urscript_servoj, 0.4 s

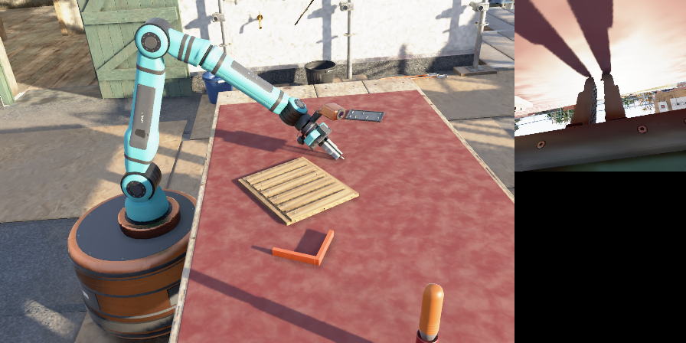R joints 5 12 115 -78 22 95, 838 -146 15, 66 -42 -62, 53 85 -1, 10. Base. Camera 611 -1668 832, -4 87 -49, 100 0 -8
servoj([0.0866, 0.2071, 2.0117, -1.3619, 0.3815, 1.6607])
rq_move(231)
set_base([0.000, 0.000, 0.0000])

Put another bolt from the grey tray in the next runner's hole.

servoj([0.1092, 0.2201, 1.9108, -0.7166, 0.4585, 1.0290])
rq_move(222)
set_base([0.000, 0.000, 0.0002])
